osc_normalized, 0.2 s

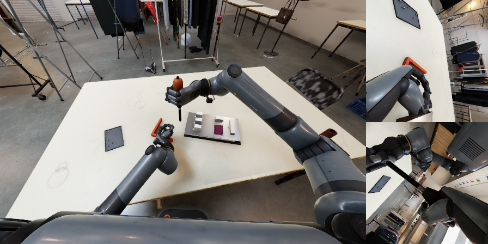R 517 86 306, 42 91 -5, -91 42 -3, 0, tips 38 58 105, 24 37 70, 6 37 69, -13 33 63. L 524 87 95, 92 -37 9, -35 -72 60, 0, tips 18 -39 107, 24 -50 109, 6 -45 65, -13 -42 58. Base. Camera 127 3 601, 64 2 -77, 4 -100 0

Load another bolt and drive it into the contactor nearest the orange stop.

[0.030, 0.062, -0.037, -0.005, -0.004, -0.014, 1.00, 0.000, 0.000, 0.000, 0.000, 0.000, 0.000, 0.000, 0.000, 0.000, 0.000, 0.000, 0.000, 0.000, 0.000, 0.000, 0.000, 0.000, 0.000, 1.00, 0.000, 0.000, 0.000, 0.000, 0.000, 0.000, 0.000, 0.000, 0.000, 0.000, 0.000, 0.000, 0.000, 0.000, 0.000]
